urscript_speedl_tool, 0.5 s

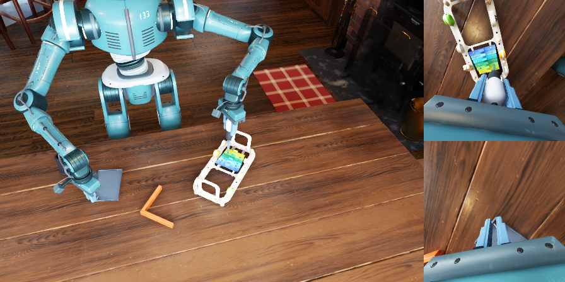R -419 1041 700, 0 100 1, -82 -1 57, 11. L 90 900 927, 0 100 0, -55 0 84, 34. Base. Camera 1074, 2 72 69, 100 -2 0

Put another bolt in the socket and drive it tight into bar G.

speedl(in_tool([0.000, 0.000, 0.000, 0.00, 0.00, 0.00]), a=5) # right
rq_move(229) # right
speedl(in_tool([-0.005, 0.003, 0.000, 0.00, 0.00, 0.00]), a=5) # left
rq_move(255) # left
set_base([0.000, 0.000, 0.000])
